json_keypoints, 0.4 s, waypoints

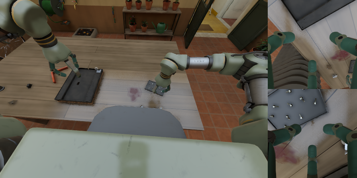R 432 -144 835, 1 -1 -100, -98 -18 -1, 46, tips 0 -31 147, 26 15 147, -27 15 147. L 392 339 1020, 0 -1 -100, 100 -1 0, 69, tips 0 43 147, 37 -21 146, -37 -21 146. Base. Camera 95 6 1359, 53 4 -85, 7 -100 0
{"right": {"points": [430.5, -143.6, 955.3, 464.4, -138.2, 835.7, 399.9, -150.2, 834.9], "thumb": [0.0, -31.0, 146.5], "index": [26.4, 15.2, 147.0], "middle": [-26.9, 15.3, 146.9]}, "left": {"points": [392.0, 339.3, 1140.1, 436.2, 338.2, 1019.9, 347.0, 339.1, 1020.2], "thumb": [0.0, 42.6, 146.6], "index": [37.0, -21.5, 146.3], "middle": [-36.7, -21.4, 146.3]}, "base": [0.0, 0.0, 0.000]}

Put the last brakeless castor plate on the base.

{"right": {"points": [332.1, -164.8, 934.1, 365.1, -166.4, 814.0, 298.5, -165.1, 814.2], "thumb": [0.0, -31.2, 146.5], "index": [27.7, 15.8, 147.0], "middle": [-27.4, 15.1, 146.9]}, "left": {"points": [391.9, 338.8, 1140.2, 436.2, 338.0, 1020.1, 346.9, 338.8, 1020.3], "thumb": [0.0, 42.9, 146.7], "index": [37.3, -21.7, 146.3], "middle": [-37.0, -21.6, 146.4]}, "base": [0.0, 0.1, 0.000]}
